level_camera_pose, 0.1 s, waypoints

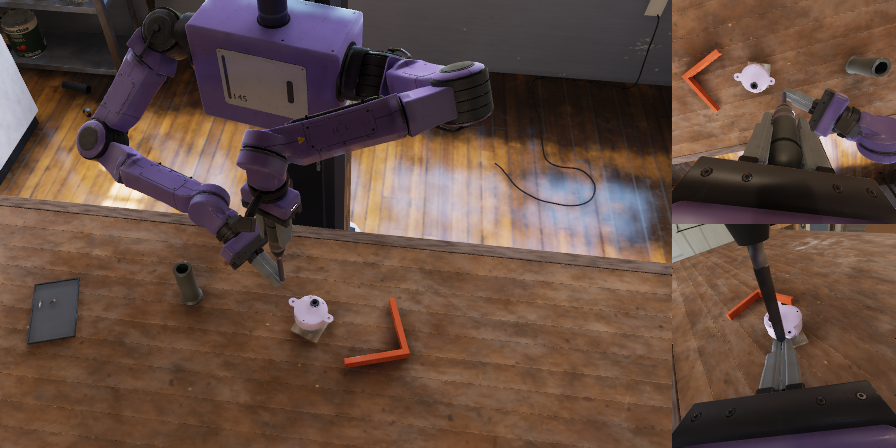R -124 1082 708, 68 43 -59, -65 0 -76, 0. L -114 915 698, 0 100 0, -85 0 52, 31. Base. Camera 1923, 0 79 62, 100 0 0
R469771427568543441435500424000 L471729425500600500415500552031 B500500500

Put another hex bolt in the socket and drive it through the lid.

R469771427569542441435500424000 L472728425500600500423500564000
